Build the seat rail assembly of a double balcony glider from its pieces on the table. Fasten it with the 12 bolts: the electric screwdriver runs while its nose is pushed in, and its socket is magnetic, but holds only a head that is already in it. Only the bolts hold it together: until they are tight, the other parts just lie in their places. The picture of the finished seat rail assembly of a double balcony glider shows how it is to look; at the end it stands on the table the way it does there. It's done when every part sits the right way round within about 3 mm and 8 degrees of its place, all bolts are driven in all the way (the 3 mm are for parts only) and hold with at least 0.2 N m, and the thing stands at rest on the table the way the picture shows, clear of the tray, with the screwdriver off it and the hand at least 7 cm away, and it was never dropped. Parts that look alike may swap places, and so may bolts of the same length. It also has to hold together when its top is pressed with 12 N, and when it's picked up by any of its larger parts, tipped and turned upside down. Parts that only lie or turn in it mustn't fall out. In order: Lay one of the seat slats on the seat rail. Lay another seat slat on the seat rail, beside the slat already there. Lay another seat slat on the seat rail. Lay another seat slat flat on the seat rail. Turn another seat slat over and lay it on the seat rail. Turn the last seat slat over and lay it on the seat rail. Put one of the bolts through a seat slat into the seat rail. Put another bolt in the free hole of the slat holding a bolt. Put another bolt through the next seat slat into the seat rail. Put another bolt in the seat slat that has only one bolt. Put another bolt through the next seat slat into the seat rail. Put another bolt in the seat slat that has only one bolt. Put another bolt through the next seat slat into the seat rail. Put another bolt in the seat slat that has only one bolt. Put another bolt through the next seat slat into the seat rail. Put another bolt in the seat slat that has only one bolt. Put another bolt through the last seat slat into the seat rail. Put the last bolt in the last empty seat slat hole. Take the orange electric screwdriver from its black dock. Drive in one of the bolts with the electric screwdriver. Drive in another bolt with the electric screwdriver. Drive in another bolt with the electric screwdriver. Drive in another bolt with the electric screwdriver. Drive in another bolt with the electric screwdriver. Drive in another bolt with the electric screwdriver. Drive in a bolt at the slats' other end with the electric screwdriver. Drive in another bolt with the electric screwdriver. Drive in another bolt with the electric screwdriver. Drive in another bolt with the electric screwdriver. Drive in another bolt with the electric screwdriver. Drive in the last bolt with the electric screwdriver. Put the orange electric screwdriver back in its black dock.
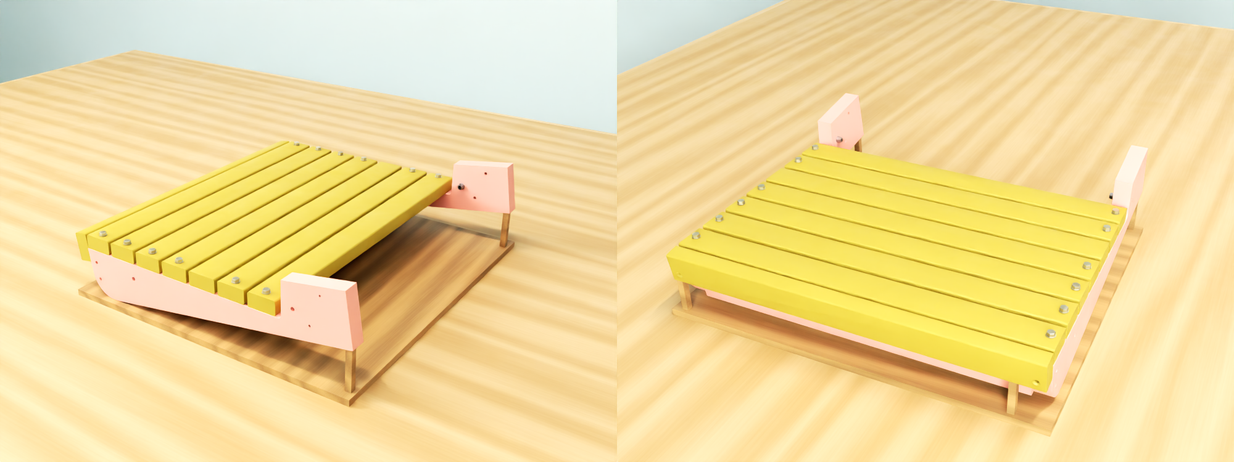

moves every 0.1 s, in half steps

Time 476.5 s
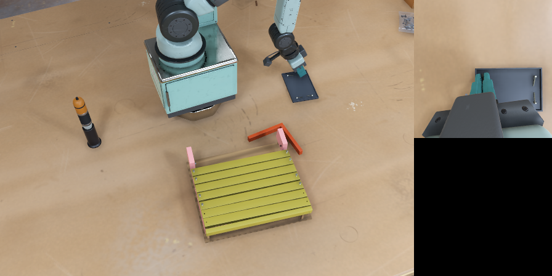C551 R574799567541590514533500406007e547665554

R500500500500500500497
hold
hold
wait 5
Re502500490
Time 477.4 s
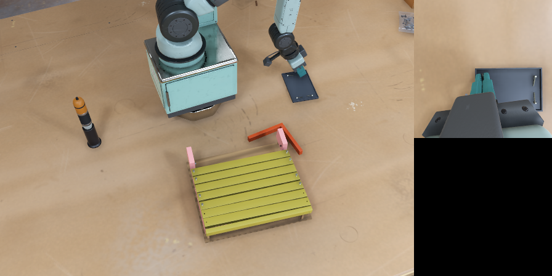C551 R574799567541590514533500406006e547665554

R500496500
R500488500
R499482498
R498486491500498500500
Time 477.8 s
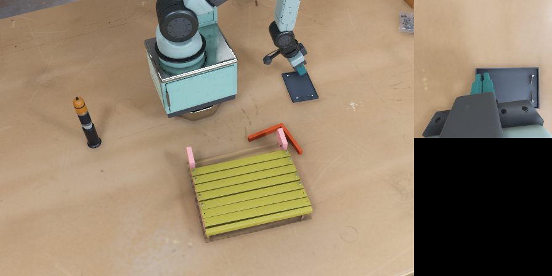C551 R573797566541590514533500406006e546663552

R497492487502496499500
R497502490502494499500
R498506494
R499506498500498500500
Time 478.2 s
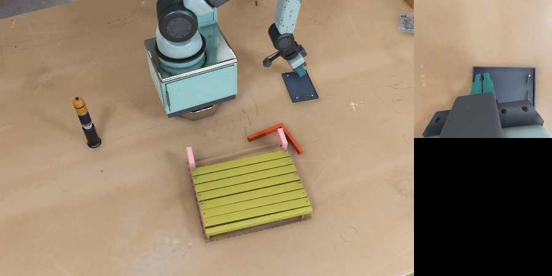C551 R573797565541590516536500407006e547663549

hold
hold
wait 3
R500504500
R500508500
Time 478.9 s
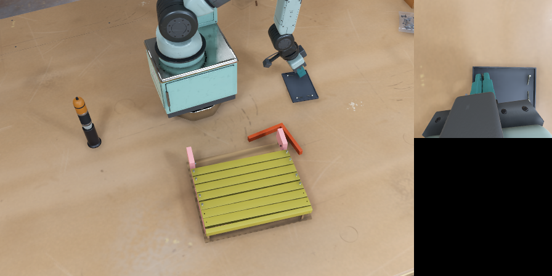C551 R573798565541590516536500407006e547663549

R500510500
R500508500
hold
R500502500500500500506
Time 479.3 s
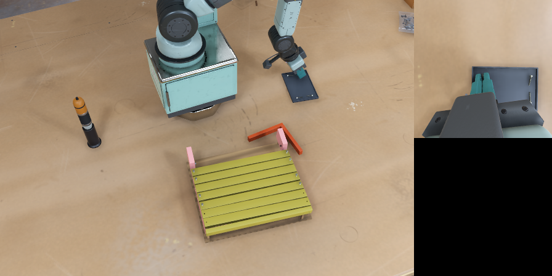C551 R573799565541590516536500407006e548665549

hold
hold
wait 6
Re501500489
hold
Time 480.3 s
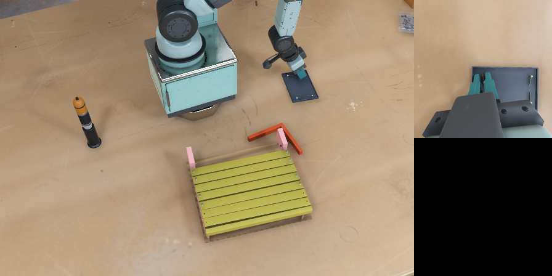C551 R573799565541590516536500407012e548665548

R500500500
R501496502
R500486500
R500474500
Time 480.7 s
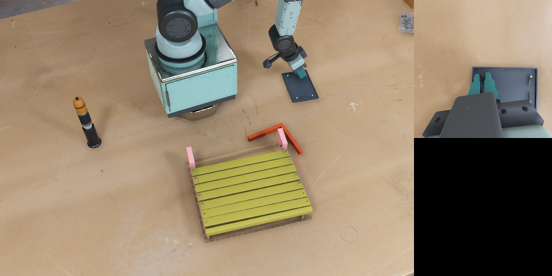C551 R573798565541590516536500407012e547664547

R502462499
R506456501498500504500
R511460504496500511500
R517470504493500516500
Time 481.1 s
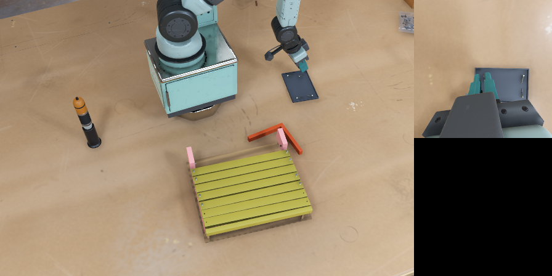C551 R574789565538591515536501407012e542655547

R518488506492500519500
R516502507492500519500
R511510504495500512500
R505512503
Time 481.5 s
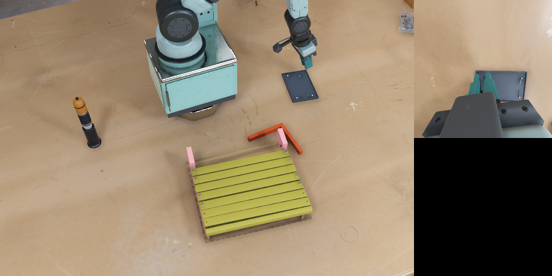C551 R577789566526596510536500407012e541654551

R503508500
R502504499500500500500
hold
hold
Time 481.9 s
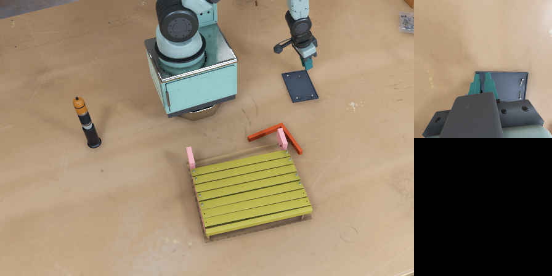C551 R578790566526596510536500407012e542655551

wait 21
R499500498500500497500
R497502500504500489500
R494504499508500481500
R493506498511498475500
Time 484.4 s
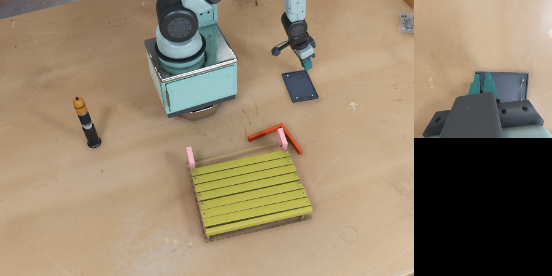C551 R577790566533593513536500407012e542656550

R492506496511498473500
R490506498511500470500
R490506498511500470500
R490506498511498470500
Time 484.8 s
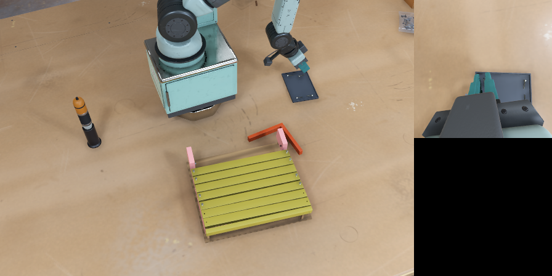C551 R575791565552583520537500407012e547662544

R489504496511498470500
R490504498513500471500
R493506498511500475500
R493510498508500481500
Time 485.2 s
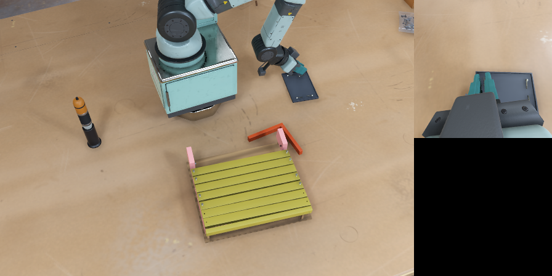C551 R573793565567569527538500407012e552673541

R496514498504500486500
R497516500
R500512500
R500506500
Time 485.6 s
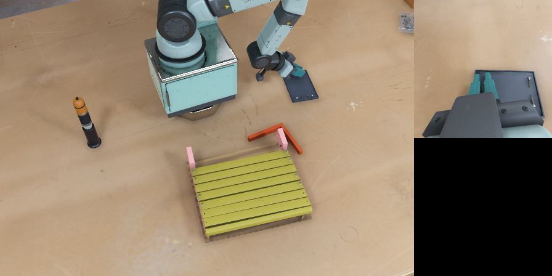C551 R572795564571564529538500407012e555680540

hold
hold
hold
Re502506465
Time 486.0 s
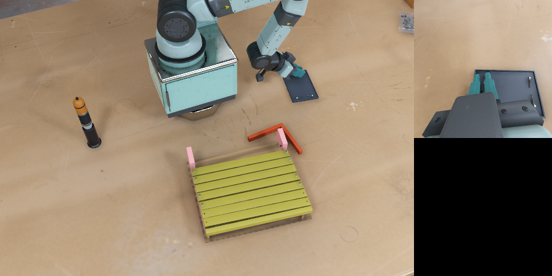C551 R572796564571564529538500407012e555680540

hold
hold
hold
R502502499
R500506500
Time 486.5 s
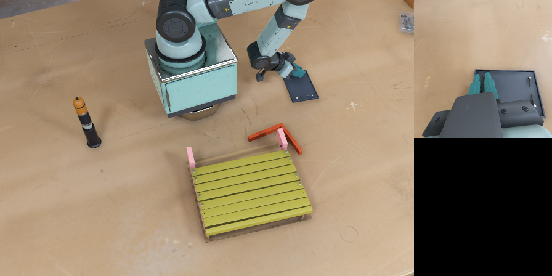C551 R572796564571564528538500407012e555681536

R500510500
R500508500
R500506500
R500506500
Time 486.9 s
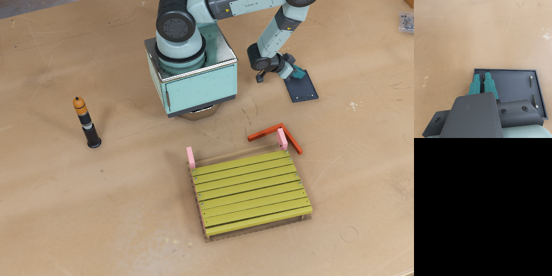C551 R572797564571564528538500407012e556683536

R500506500
R500506500
R500500500
hold
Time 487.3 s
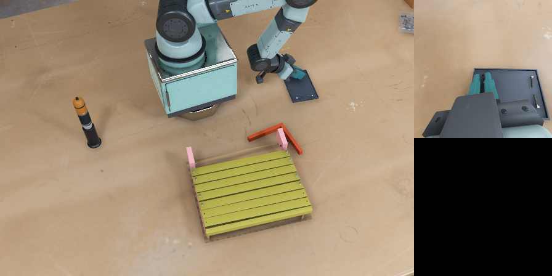C551 R572798564571564529538500407012e556684536

hold
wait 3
R500500500500500500497
hold
hold
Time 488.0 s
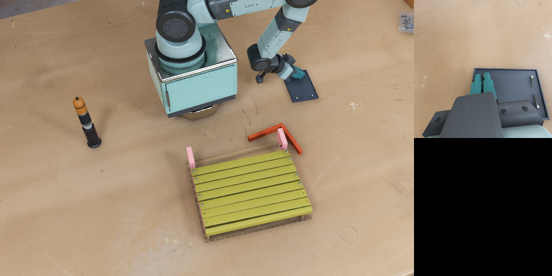C551 R572798564571564529538500407008e556683536

R500500500500500500497
hold
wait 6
Re501504479
hold
